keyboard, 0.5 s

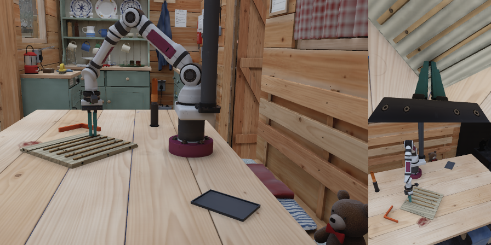R -367 355 1341, 0 100 -1, -96 0 -29, 5. Camera 1149, 1 22 98, 100 -2 0

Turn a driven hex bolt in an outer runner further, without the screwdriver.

> x5
